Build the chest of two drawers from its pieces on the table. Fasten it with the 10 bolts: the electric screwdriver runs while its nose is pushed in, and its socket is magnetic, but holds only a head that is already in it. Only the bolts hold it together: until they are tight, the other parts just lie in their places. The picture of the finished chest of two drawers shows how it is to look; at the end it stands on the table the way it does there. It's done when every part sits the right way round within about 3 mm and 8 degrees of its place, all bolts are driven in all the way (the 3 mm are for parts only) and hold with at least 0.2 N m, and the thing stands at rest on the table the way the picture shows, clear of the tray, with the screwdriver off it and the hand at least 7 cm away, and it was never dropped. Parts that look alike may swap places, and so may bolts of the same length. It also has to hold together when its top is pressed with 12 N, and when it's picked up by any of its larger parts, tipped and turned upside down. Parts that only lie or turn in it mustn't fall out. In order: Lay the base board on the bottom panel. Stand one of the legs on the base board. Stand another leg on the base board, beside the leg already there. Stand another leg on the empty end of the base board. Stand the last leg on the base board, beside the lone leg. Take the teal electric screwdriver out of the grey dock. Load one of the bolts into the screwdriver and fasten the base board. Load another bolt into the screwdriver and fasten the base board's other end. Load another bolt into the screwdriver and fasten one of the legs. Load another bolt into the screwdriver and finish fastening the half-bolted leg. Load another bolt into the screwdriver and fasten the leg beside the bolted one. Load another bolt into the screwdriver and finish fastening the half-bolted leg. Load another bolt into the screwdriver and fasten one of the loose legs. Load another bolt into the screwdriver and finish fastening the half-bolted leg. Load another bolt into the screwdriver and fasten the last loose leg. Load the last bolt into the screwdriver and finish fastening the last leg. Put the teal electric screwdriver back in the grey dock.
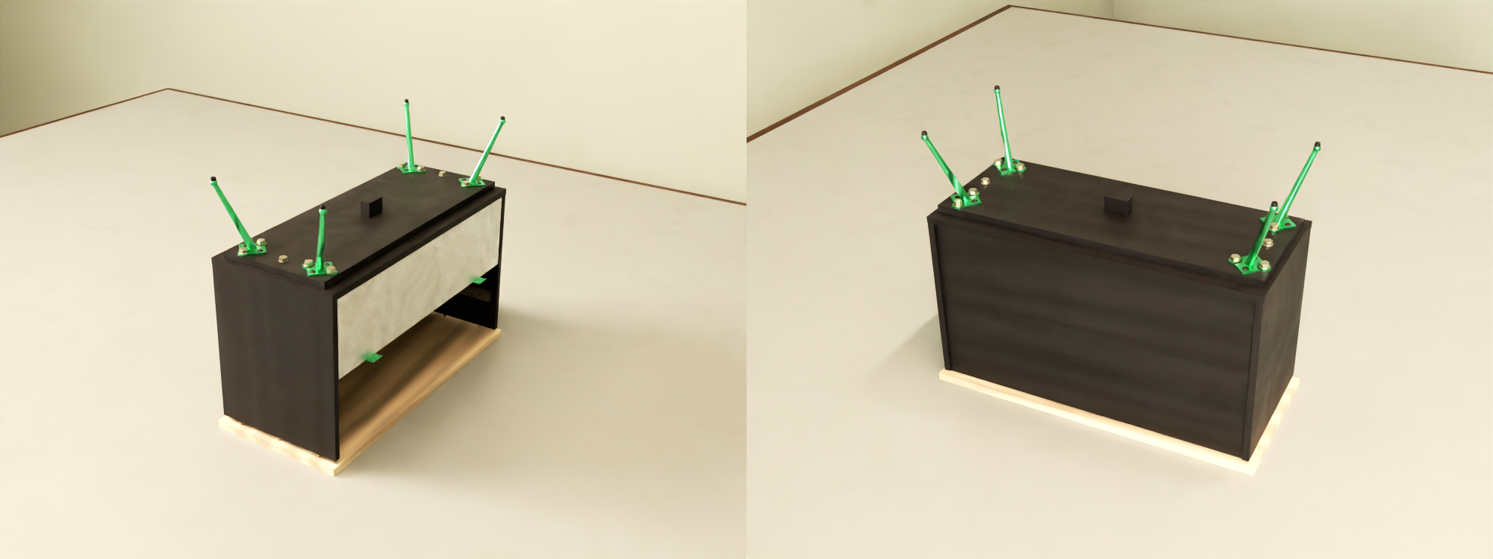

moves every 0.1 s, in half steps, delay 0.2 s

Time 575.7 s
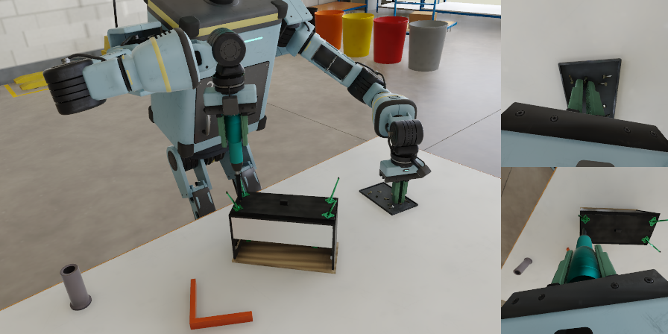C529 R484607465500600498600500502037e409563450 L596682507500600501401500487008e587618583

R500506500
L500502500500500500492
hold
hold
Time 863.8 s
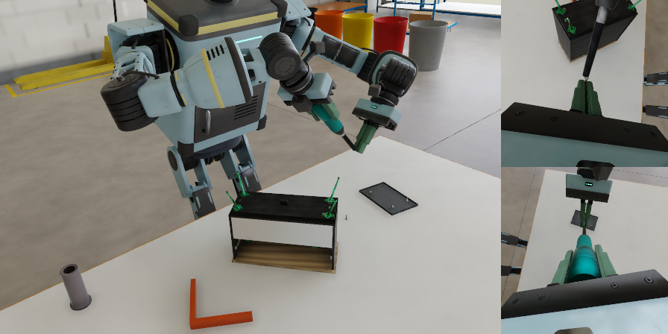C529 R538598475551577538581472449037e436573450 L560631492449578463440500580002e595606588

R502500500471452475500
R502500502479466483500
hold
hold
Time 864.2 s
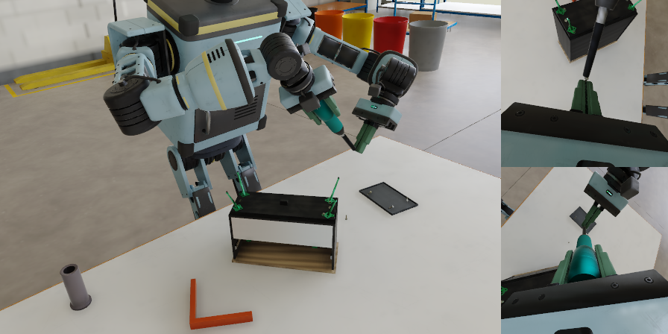C529 R539598474550577539586450488037e437575450 L560631492449578463440500580002e595606588

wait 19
R498498500
R496494499
R494492499 L500498500
R496492499
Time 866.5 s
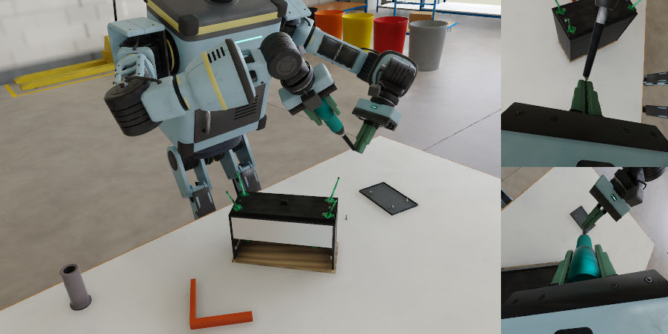C529 R539598474550577539585449492037e436575450 L560631492449577463440500580002e595606588

hold
hold
hold
hold
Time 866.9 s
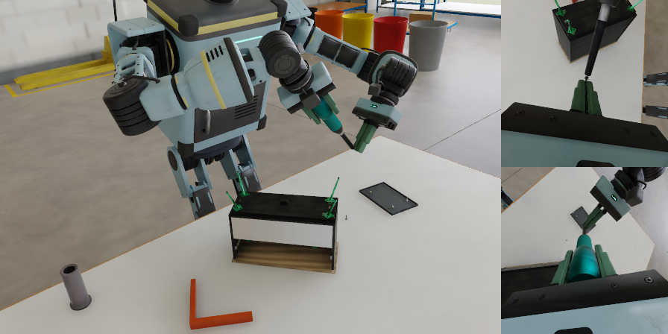C529 R538597474550577539586449492037e436575450 L560630492449577462440500580002e595606588

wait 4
R498496498
hold
R498496498
hold
hold
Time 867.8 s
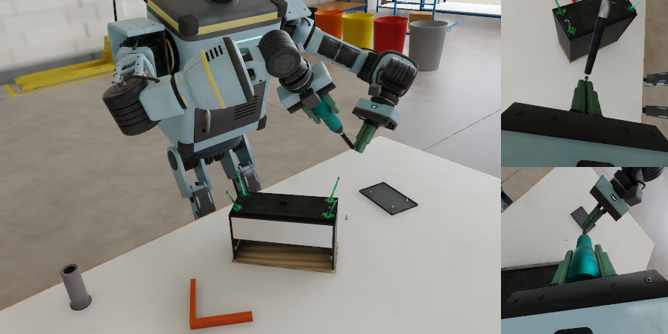C529 R538597474550577539586449492037e436575450 L560631492449577462440500580002e595606588

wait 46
R503500503
R509504508
R509506506505508503500
R505504503510518508500
R502502500516524512500
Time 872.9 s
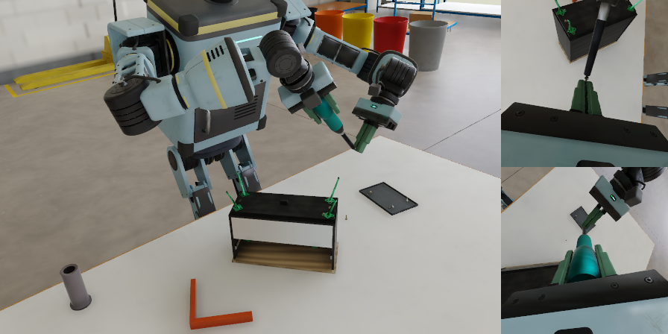C529 R539598475550577539586449491037e437575450 L560631492449577463440500580002e595606588

R502500502518526512500
R501498504520528512500
R499498506519530514500
R497500503519528514500e495490497
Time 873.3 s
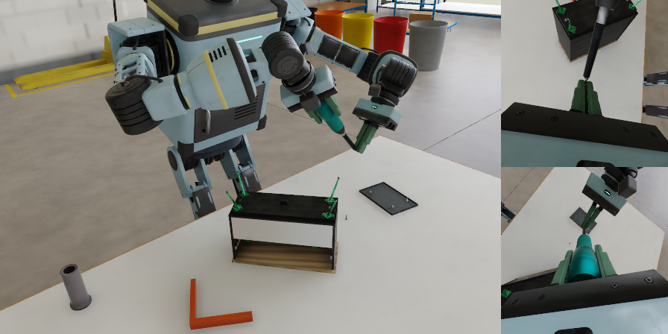C529 R539598475550577539586460470037e437574450 L561631493449578463440500580002e595606588

R496504501519528514500
R496504499521530515500
R500500498521534517500
R502502500524540522500
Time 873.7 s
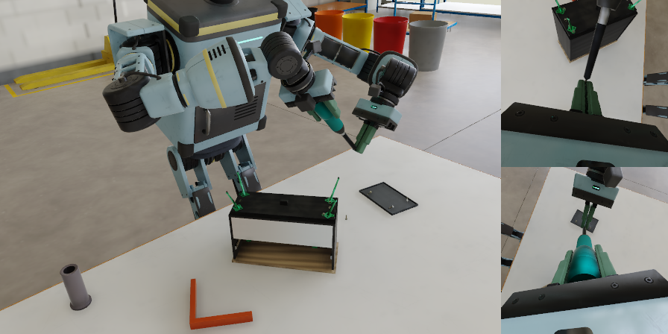C529 R539598475550577539580475446037e436573450 L560631493449578463441500580002e595607588

R503500503528544522500
R503500505528546522500
R501500504528546522500
R501502504530546523500
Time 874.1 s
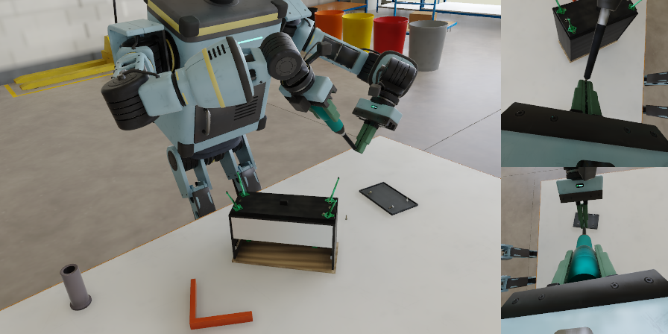C529 R539598475550577539562500422037e436571450 L561631492449578463440500580002e595607588

R501502504530546523500
R501500504530546523500
R501500504530546523500e500484502
R502500502532548523500
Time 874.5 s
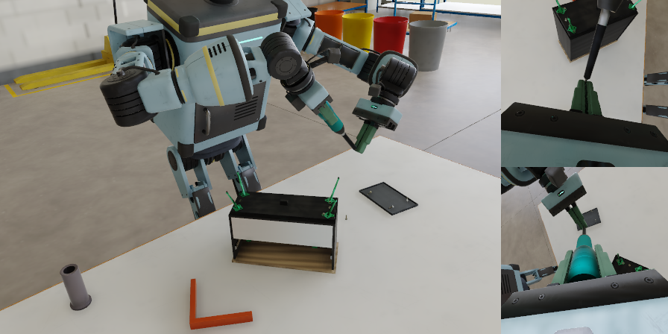C529 R539598476550577539529527408037e435569450 L561631493449578463440500580002e595607588

R502498502531550525500
R502500502533550526500
R502496502532546523500
R502496502519530514500
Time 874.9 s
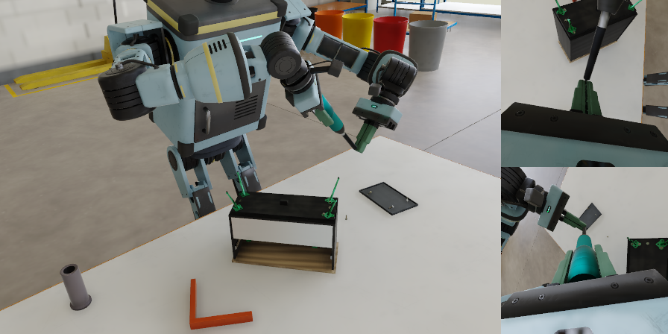C529 R539598477550577539489550414037e435566450 L560631493449578463440499580002e595606588

R502498502507512506500
hold
R500500500
hold
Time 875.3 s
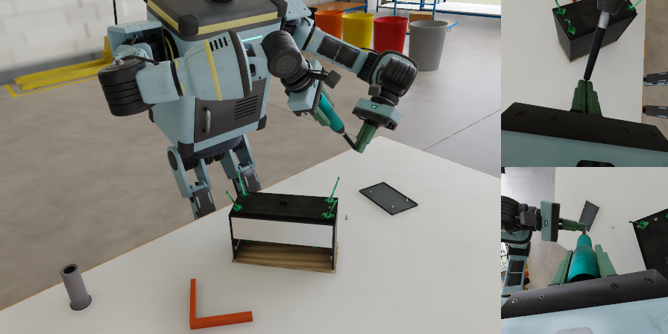C529 R539598477550578539468558425037e435565450 L560631492449578463440500580001e595606588

hold
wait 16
R498496500
R496494499
hold
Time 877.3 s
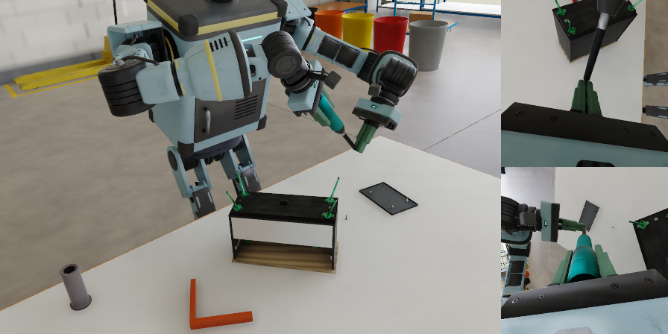C529 R539598477550577539469558425037e435565450 L560631492449577462440500580001e595606588

hold
hold
hold
hold
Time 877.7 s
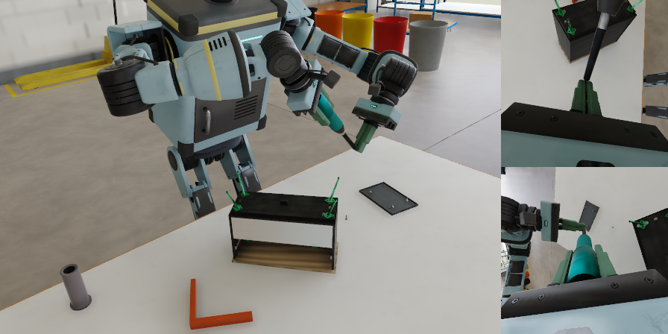C529 R539598477550577539469558425037e435565450 L560630492449577462441500580001e595606588

hold
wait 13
L500502500500500500515
L500502500500500500511
hold
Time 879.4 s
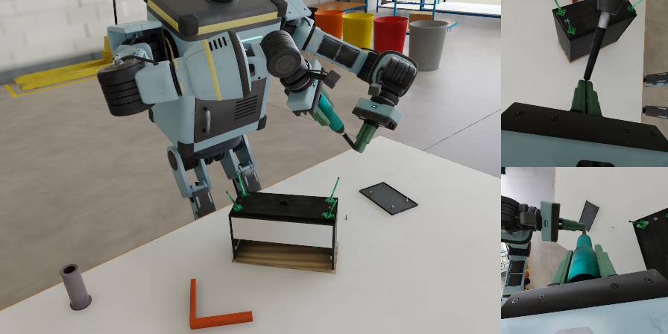C529 R539598477550577539469558425037e435565450 L560630492449577462440500580002e595606588

hold
R500496500
R497490497 L503494503
R493484492 L507490506504496501500
